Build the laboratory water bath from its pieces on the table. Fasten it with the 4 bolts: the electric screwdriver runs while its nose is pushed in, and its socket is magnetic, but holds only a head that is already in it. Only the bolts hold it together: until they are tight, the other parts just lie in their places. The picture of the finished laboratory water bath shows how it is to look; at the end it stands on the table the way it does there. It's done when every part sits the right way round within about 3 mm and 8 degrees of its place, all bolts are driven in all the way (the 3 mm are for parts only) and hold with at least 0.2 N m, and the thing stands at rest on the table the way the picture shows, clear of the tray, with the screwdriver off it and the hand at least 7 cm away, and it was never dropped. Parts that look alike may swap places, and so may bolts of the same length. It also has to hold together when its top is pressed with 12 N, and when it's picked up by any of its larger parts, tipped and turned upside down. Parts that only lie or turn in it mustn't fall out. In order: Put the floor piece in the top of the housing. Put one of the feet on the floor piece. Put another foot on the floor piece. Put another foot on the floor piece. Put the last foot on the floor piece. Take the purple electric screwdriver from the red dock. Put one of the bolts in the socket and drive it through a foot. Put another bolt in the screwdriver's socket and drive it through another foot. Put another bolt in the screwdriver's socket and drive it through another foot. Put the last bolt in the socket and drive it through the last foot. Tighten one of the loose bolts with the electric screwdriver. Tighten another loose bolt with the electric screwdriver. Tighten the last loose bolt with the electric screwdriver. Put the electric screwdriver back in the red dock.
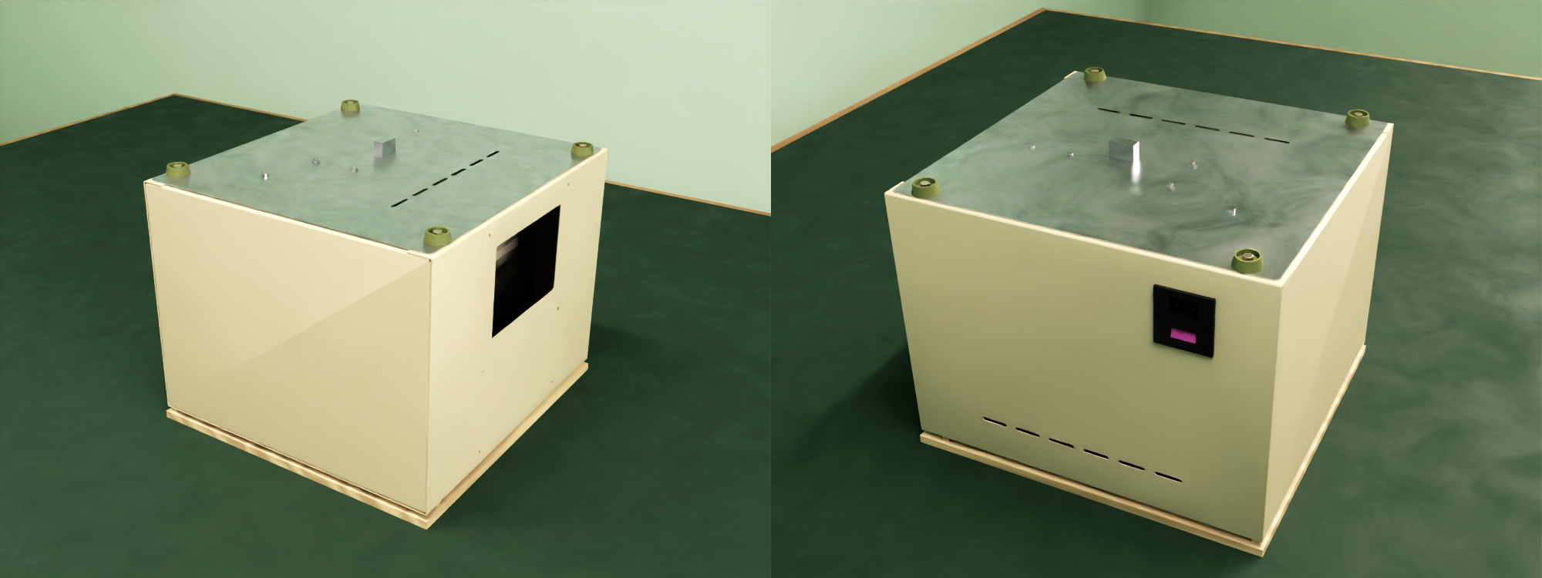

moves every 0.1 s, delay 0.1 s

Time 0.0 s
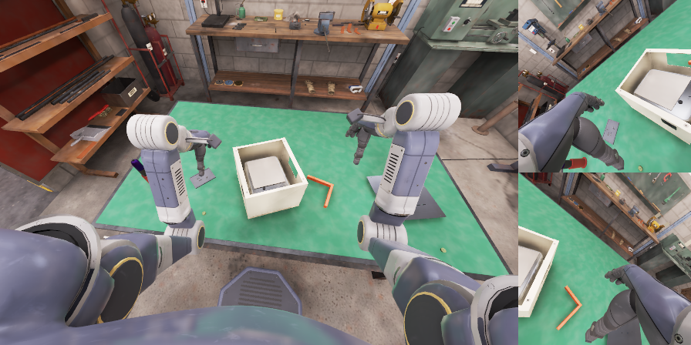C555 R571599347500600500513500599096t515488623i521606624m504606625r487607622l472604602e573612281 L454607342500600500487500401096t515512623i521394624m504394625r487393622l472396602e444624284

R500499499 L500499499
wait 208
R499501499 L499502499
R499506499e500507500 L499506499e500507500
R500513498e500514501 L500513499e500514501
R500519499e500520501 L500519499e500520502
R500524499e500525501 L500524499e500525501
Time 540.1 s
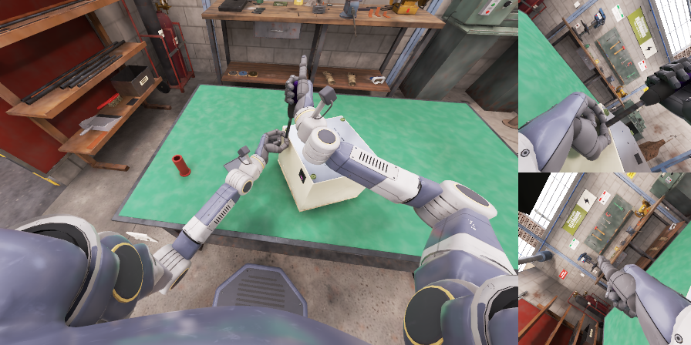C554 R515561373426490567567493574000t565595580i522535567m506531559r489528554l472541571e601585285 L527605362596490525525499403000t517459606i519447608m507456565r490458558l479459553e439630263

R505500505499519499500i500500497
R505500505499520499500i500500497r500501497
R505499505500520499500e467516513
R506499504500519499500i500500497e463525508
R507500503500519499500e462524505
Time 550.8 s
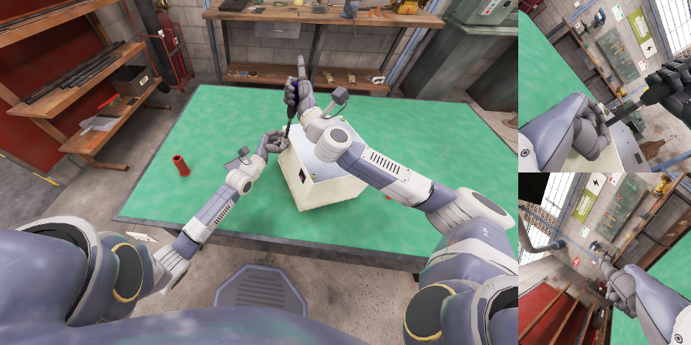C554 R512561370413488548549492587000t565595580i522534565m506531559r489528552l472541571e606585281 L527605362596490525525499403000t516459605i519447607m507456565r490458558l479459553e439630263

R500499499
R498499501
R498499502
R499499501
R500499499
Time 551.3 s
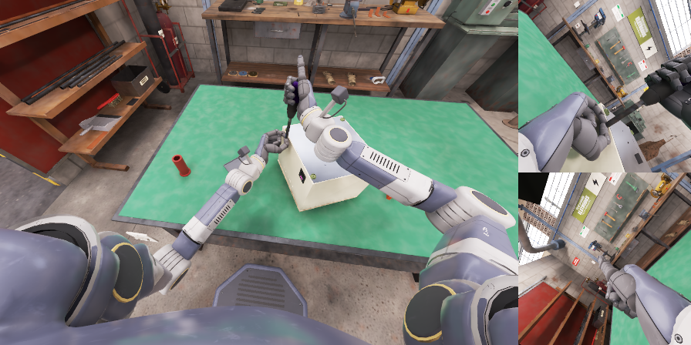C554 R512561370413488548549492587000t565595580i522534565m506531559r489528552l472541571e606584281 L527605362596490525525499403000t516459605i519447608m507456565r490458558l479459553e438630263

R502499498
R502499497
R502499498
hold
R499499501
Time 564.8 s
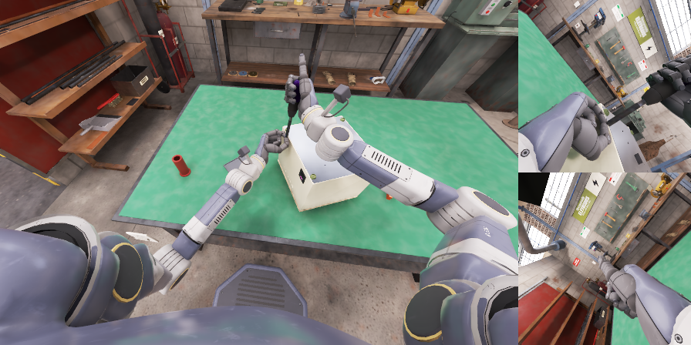C554 R513560370413487548549492587000t565595580i522534565m506531559r489528552l472541571e606584281 L527605362596490525525499403000t517459605i519447607m507456565r490458558l479459553e439630263

R500500499
hold
R501500498
R500499499
R499499501
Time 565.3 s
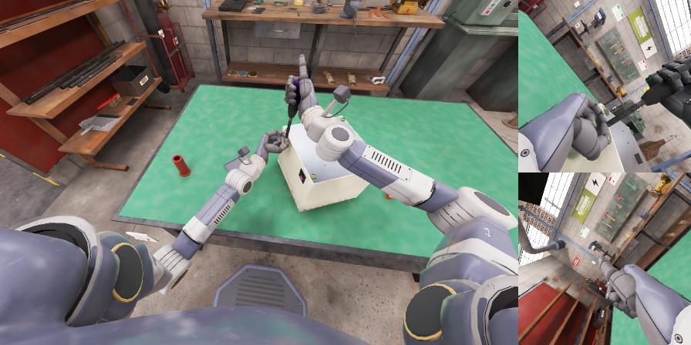C554 R513560370413487548549493587000t565595580i522534565m506531559r489528552l472541571e606584281 L527605362596490525525499403000t517459605i519447607m507456565r490458558l479459553e439630263

R499499502
hold
R501499499
R502500497
R503499497
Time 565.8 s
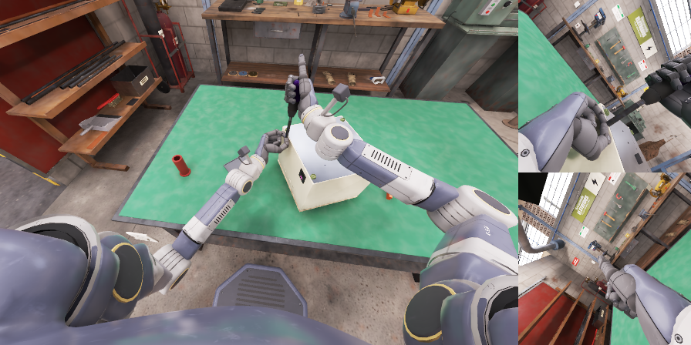C554 R513560371413488548549493587000t565595580i522534565m506531559r489528552l472541571e606583281 L527605362596490525525499403000t517459605i519447607m507456565r490458558l479459553e439630263

hold
R500500500
R499500502
R499499502
hold
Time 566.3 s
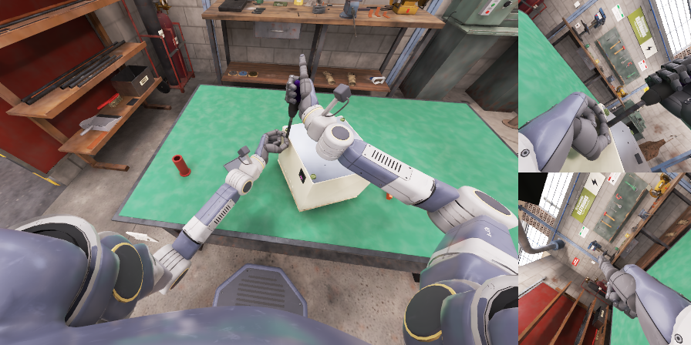C554 R513560371413488548549493587000t565595580i522534565m506531559r489528552l472541571e606584281 L527605362596490525525499403000t517459605i519447608m507456565r490458558l479459553e439630264

R501499499
R502499498
R502499498
hold
R500499499
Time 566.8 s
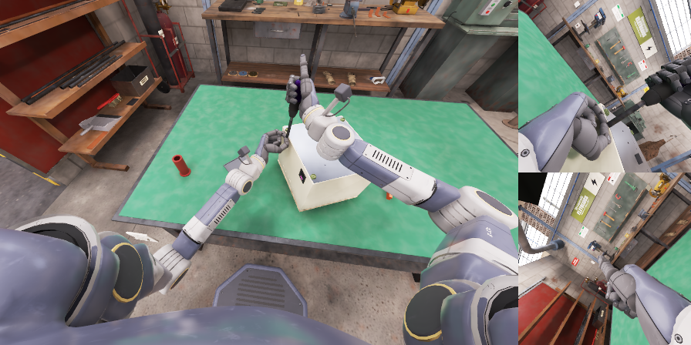C554 R514560371413488548549493587000t565595580i522534565m506531559r489527552l472541571e607583281 L527605362596490525525499403000t517459605i519447608m507456565r490458558l479459553e439630264

R499499500
hold
hold
hold
hold
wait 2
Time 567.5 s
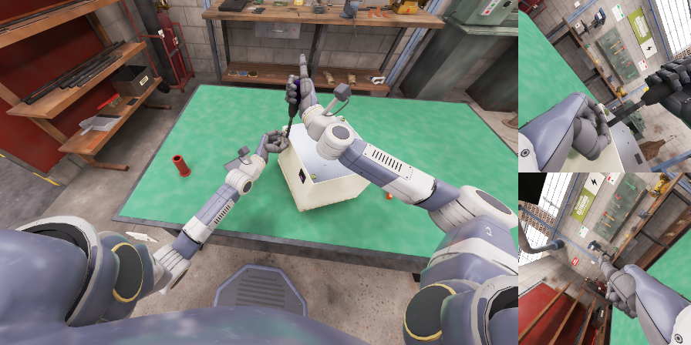C554 R514560371413488548549493587000t565595580i522534565m506531559r489527552l472541571e606583281 L527605362596490525525499403000t517459605i519447607m507456565r490458558l479459553e439630264

hold
R499499497 Lt500498499
R499499497502501499500
R500499501501509498500
R502500505500516498500
R503500506500518498500
R504500506500519498500
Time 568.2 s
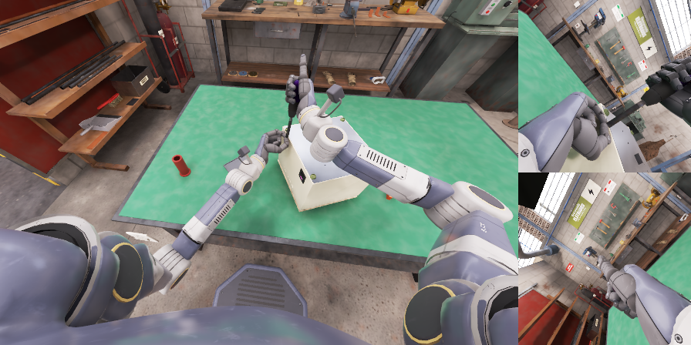C554 R514561373420490559560493580000t565595580i522534565m506531559r489527552l472541571e604583284 L527605362596490525525499403000t517459605i519447607m507456565r490458558l479459553e438630263

R505500506500519498500
R505500506500519498500
R505500505500519497500
R506500504500519497500e469516511
R507500504500519498500e465524507
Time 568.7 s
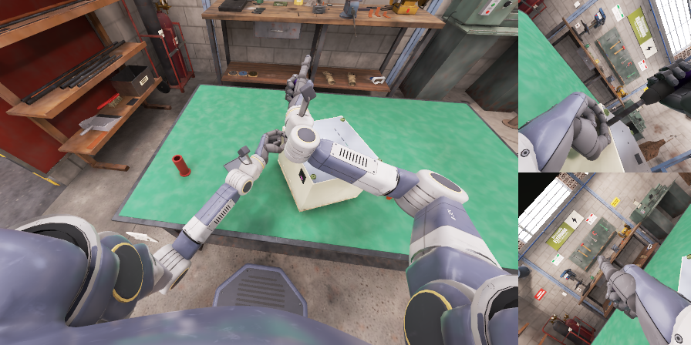C554 R518561377446494584584492554000t565595580i522534565m506531559r489527552l472541571e592585293 L527605362596490525525499403000t517459605i519447607m507456565r490458558l479459553e439630263

R508500504500519498500e465522505
R508500503500518497500e465519504
R506500502500514497500e473515501
R501500499501500499500
R497499497502486501500
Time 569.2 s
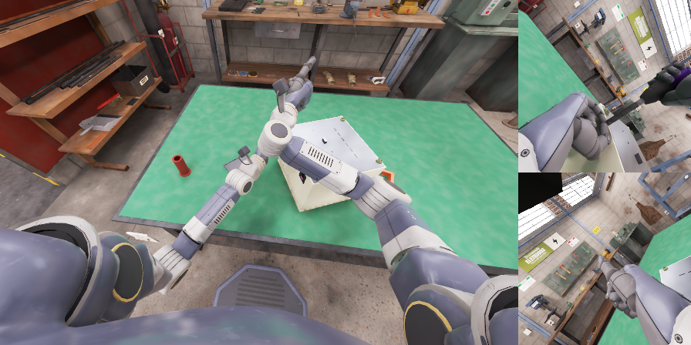C554 R523562380476497597597490524000t565595580i522534565m506531559r489527552l472541571e573596296 L527605362596490525525499403000t517459605i519447608m507456565r490458558l479459553e439630263

R495499495502481501500
R494499494503480501500
R493499494503479501500e527504484
R494499493503479501500
R495498493503479501500
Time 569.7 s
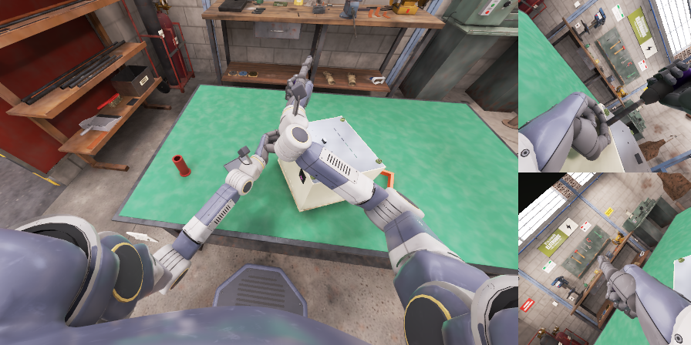C554 R518562378449494586586492551000t565595580i522534565m506531559r489527552l472541571e583600289 L527606362596490525525499403000t517459606i519447608m507456565r490458558l479459553e439630264

R495498492503479502500e527496484
R496498491503479502500e529490485
R496498490503479501500
R497498490503479502500e525488487
R498499491502482502500e523484490
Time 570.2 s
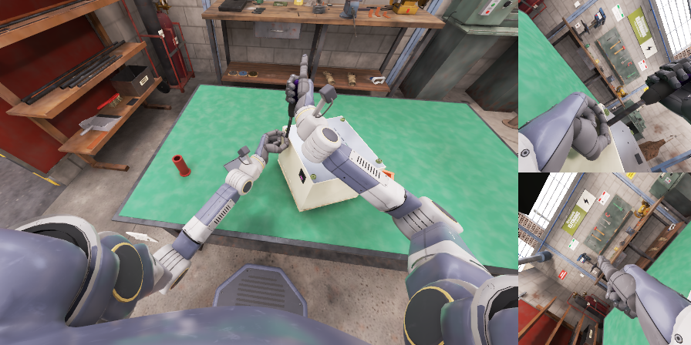C554 R515561373422490562562493578000t565595580i522534565m506531559r489527552l472541571e597597281 L527605362596490525525499403000t517459606i519447607m507456565r490458558l479459553e439630263

R499500494501489500500e515486495 L500498499
Re507492499
Re503495501
Re502495501 L500497499
R500498499e502494501
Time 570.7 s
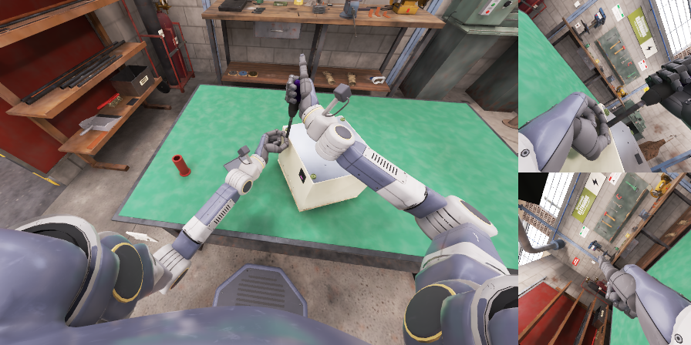C554 R514560371413488548549493587000t565595580i522534565m506531559r489527552l472541571e604590279 L527605362596490525525499403000t517459606i519447607m507456565r490458558l479459553e439630264

R500496498e503492502 L500498498
R500493498e504490503
R500490498e504488504
R499490498e503486504 L500502499
R499492498e503486504
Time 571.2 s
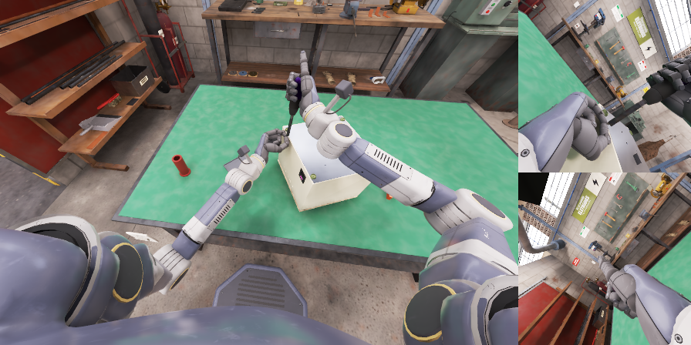C554 R514558371413488548549492587000t565595580i522534564m506531559r489527552l472541571e606585281 L527604362596490525525500403000t517459606i519447608m507456565r490458558l479459553e439630263

R499493498e503487504 Lt500497498
R500495499e503489503
hold
R500498499500500500500e500496501
hold
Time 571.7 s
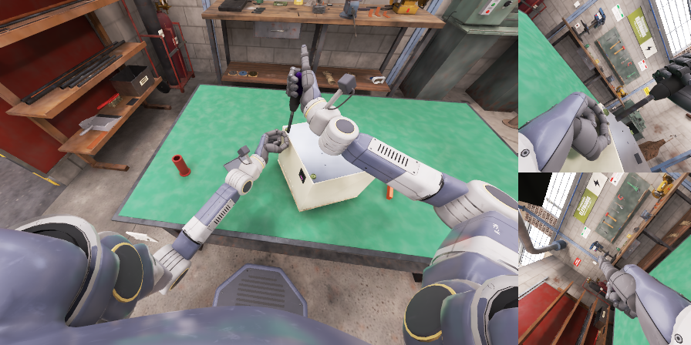C554 R514555371413487547549492587000t565595580i522534564m506531559r489528552l472541571e607579282 L527605362596490525525499403000t516460605i519447607m507456565r490458558l479459553e439630263

hold
R499500499
hold
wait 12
Lt501497498
hold
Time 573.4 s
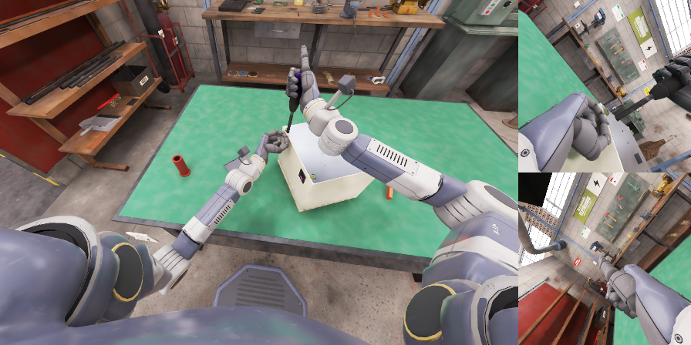C554 R513555371413487547549492587000t565595580i522534564m506531559r489528552l472541571e607580282 L527605362596490525525499403000t516460605i519447607m507456565r490458558l479459553e438630263

hold
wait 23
R499499498
R498501497
R497502496
R496502496
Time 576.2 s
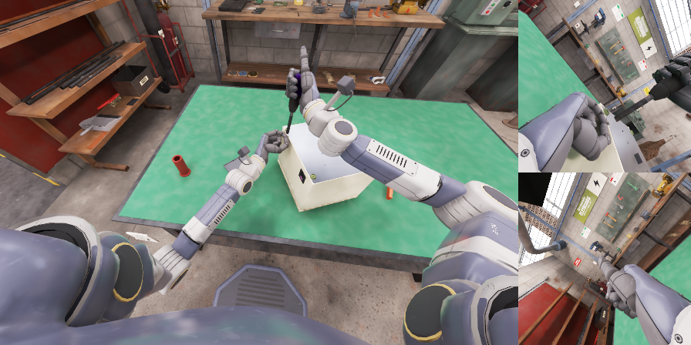C554 R513556370413487547549492587000t565595580i522534564m506531559r489528552l472541571e607580282 L527605362596490525525499403000t517460605i519447607m507456565r490458558l479459553e438630263

R498503497
R500505499
R500504499
R499502499
R499501498
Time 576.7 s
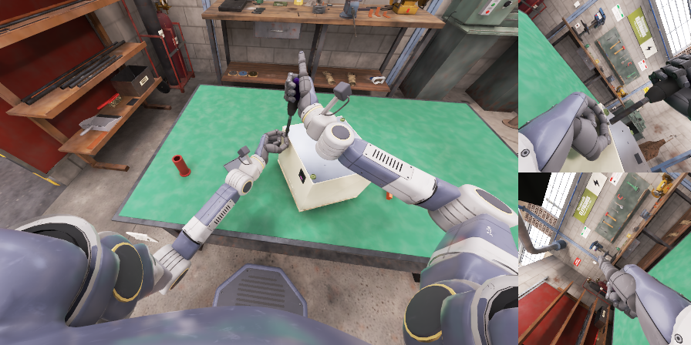C554 R512558370413487547549492587000t565595580i522534564m506531559r489528552l472541571e606583281 L527605362596490525525499403000t517460605i519447607m507456565r490458558l479459553e438630263

hold
R500500499
R500500499
R500500499
R500500499
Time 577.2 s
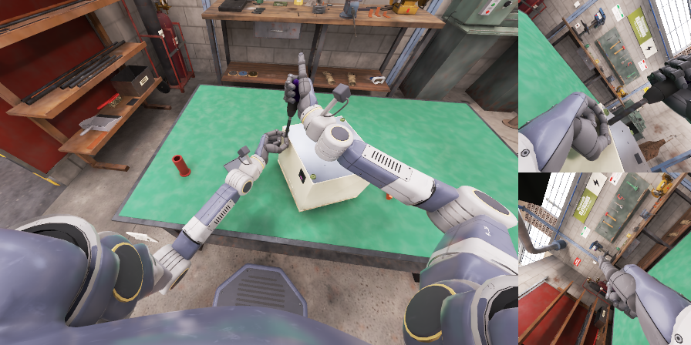C554 R512559370413487547549492587000t565595580i522534564m506531559r489528552l472541571e606584281 L527605362596490525525499403000t517460605i519447607m507456565r490458558l479459553e438630263

R500500499
R500500499
R500500499
R499500500
R499500500
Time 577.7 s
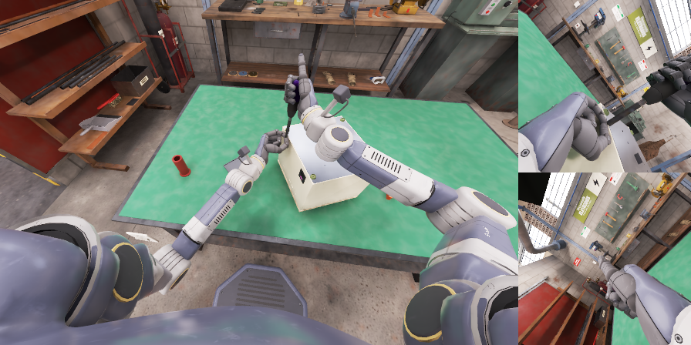C554 R512560370413487547549492587000t565595580i522534564m506531559r489528552l472541571e606584281 L527605362596490525525499403000t517460605i519447607m507456565r490458558l479459553e438630263

R499500499
R499500498
R499501498
hold
hold
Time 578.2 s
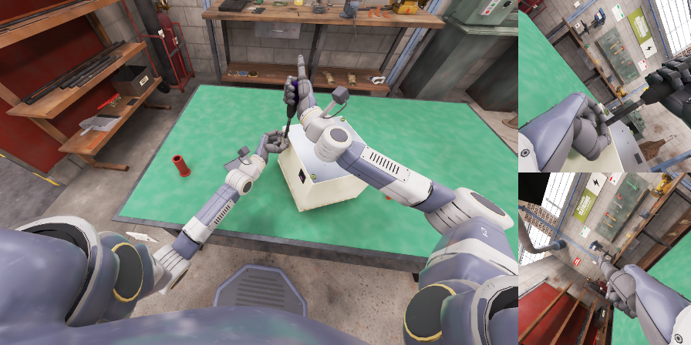C554 R512560370413487547549492587000t565595580i522534564m506531559r489528552l472541571e605585281 L527605362596490525525499403000t517460605i519447607m507456565r490458558l479459553e438630263

hold
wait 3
Li500502500
hold
hold
R499500499
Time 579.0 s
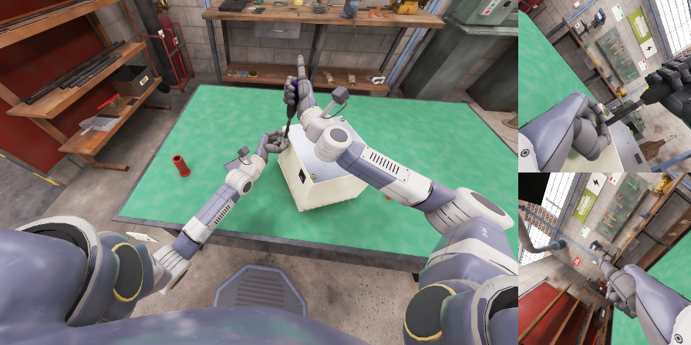C554 R512560370413487547549492587000t565595580i522534564m506531559r489528552l472541571e605585281 L527605362596490525525499403000t517460605i519447608m507456565r490458558l479459553e438630263

R499502499
hold
L500499499
R501500498
Lt502497499
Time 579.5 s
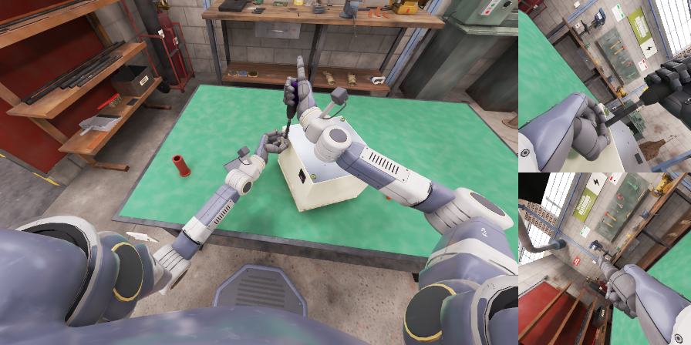C554 R512561370413488547548492587000t565595580i522534564m506531559r489528552l472541571e605585281 L527605362596490525525499403000t516459605i519447608m507456565r490458558l479459553e438630263

R501499499 Li501503498
R499499501
R499499502
R499499501
R500499500
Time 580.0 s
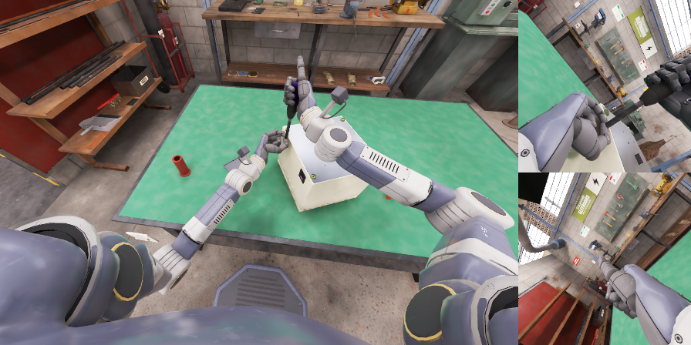C554 R512561371413488547548492587000t565595580i522534564m506531559r489528552l472541571e606585281 L526605362596490525525499403000t516459605i519447608m507456565r490458558l479459553e438630263

R502499499
R503499498
hold
R500499499 Lt502498499
R499499501
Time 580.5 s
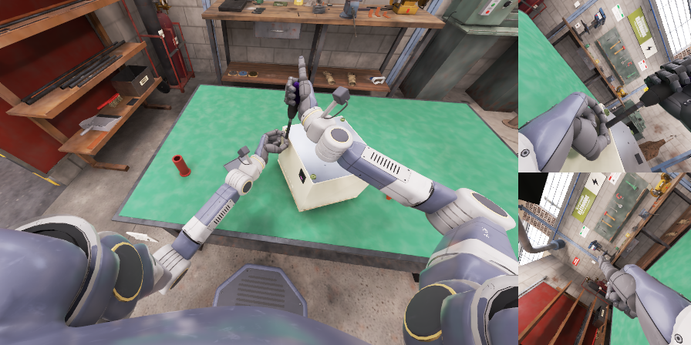C554 R513561370413488548549493587000t565595580i522534564m506531559r489528552l472541571e606585280 L527606362596490525525499403000t516459605i519447608m507456565r490458558l479459553e438630263

R499499502
R499499501
R500499499
R502499498
R502499498
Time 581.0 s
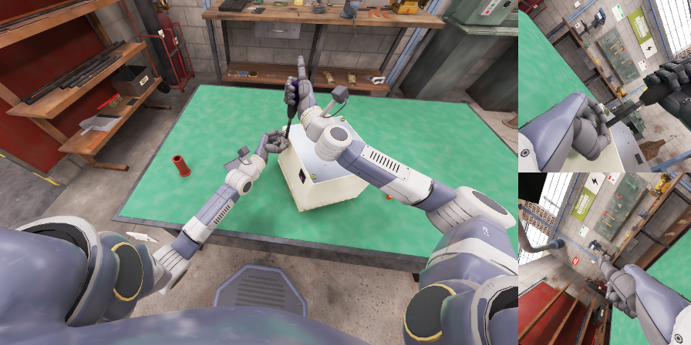C554 R513561371413488548549493587000t565595580i522534565m506531559r489527552l472541571e606584281 L527606362596490525525499403000t516459605i519447608m507456565r490458558l479459553e438630263

R501499498
hold
R500499500
hold
hold
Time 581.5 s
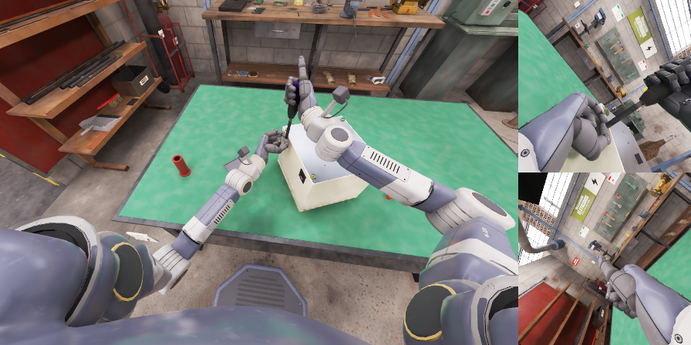C554 R513561371413488548549493587000t565595580i522534565m506531559r489527552l472541571e606585281 L527606362596490525525499403000t516459605i519447608m507456565r490458558l479459553e438630263

hold
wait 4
R499499499
R498499497
R499499498501504499500 Lt502498500
R501500502500512498500
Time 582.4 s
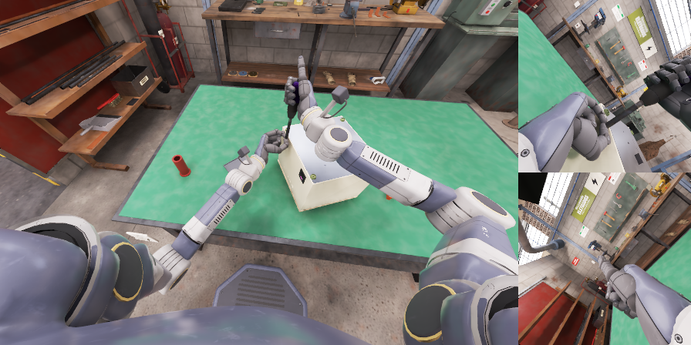C554 R513561371413488549550493586000t565595580i522534565m506531559r489527552l472541571e606584281 L527606362596490525525499403000t516459605i519447608m507456565r490458558l479459553e438630263

R502500505500517498500
R502500506500518498500
R503500506500519498500
R504500506499519498500e477501519
R504500506499519498500
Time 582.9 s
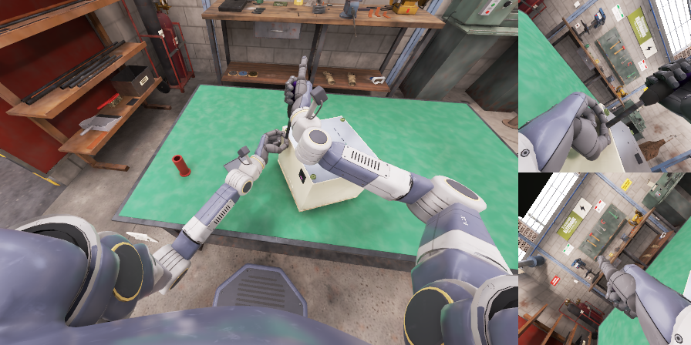C554 R515562375433493574574492567000t565595580i522534565m506531559r489527552l472541571e598584288 L527605362596490525525499403000t516460606i520447607m507456565r490458558l479459553e438630263

R504500506500519498500e470510515
R505500505500519498500e465520510
R506501505500519498500e463523507
R506501504500520498500e462522506
R507501504500520498500e462518505
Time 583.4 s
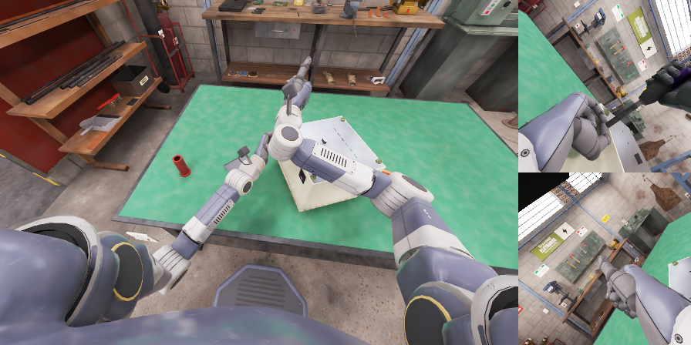C554 R520563379462498593592489537000t565595580i522534565m506531559r489527552l472541571e583591295 L527605362596490525525499403000t517460606i520447607m507456565r490458558l479459553e438630263

R504501502e477515499 Lt503497498
R499500498502495501500
R496499496503485502500
R495499495503481503500
R494499494503480503500e526506484
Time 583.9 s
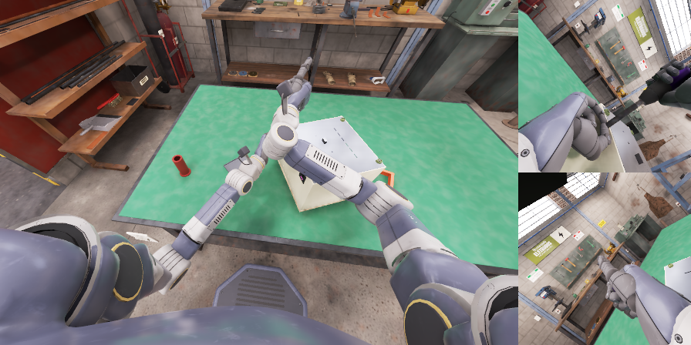C554 R520563379462498593592489538000t565595580i522534565m506531559r489527552l472541571e576598293 L527606362596490525525499403000t517460606i520447607m507456565r490458558l479459553e439630263

R493499493503480503500
R494499493503480503500
R495499492503480503500
R495498491503480503500e527495484
R496498491503480503500e528491486 Li500502499
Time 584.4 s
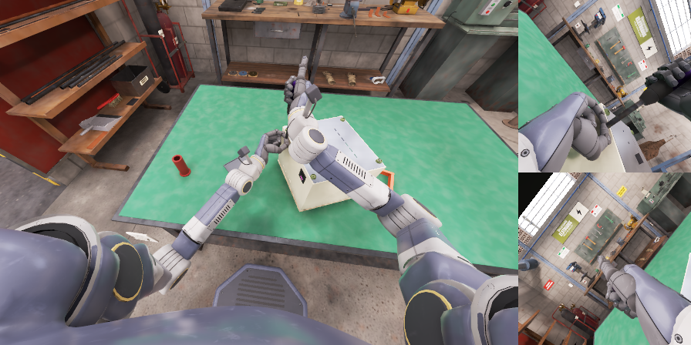C554 R515562375432493573574492567000t565595580i522534565m506531559r489527552l472541571e589600285 L527606362596490525525499403000t517460606i520447607m507456565r490458558l479459553e438630263

R497498491503480503500
R497498491503480503500e523489487
R498498492502485502500e519486492 L500497499
R499500495501493501500e510492496
Re503497499
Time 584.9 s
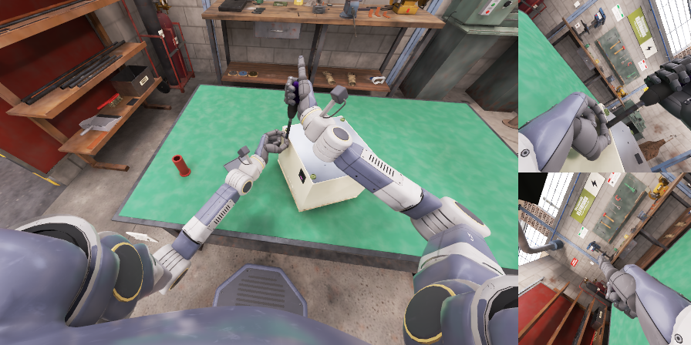C554 R513561371413489549550493587000t565595580i522534564m506531559r489527552l472541571e602592279 L527605362596490525525499403000t517460606i519447607m507456565r490458558l479459553e438630263

R500500499501499501500e501498500 L500497499
R500499499e501498501
R500497498e501496502
R500495498e501494503 L500498499
R499492499e502492504
